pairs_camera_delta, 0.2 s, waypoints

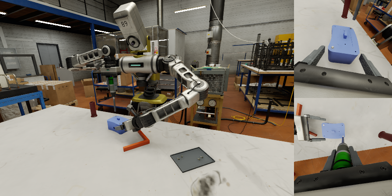R -205 -62 820, 4 96 27, -91 -7 40, 35. L -126 153 786, -62 26 74, 71 -23 67, 100. Base. Camera 406, -5 -96 -28

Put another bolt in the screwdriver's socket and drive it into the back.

R: position x=+0 y=+0 z=+0 rotation rx=+0.2 ry=-0.2 rz=+0.2 grip=-10 | L: position x=+18 y=-13 z=-22 rotation rx=+0.2 ry=-0.2 rz=+0.2 | base forward=-1 left=+0 turn_left=+0.0
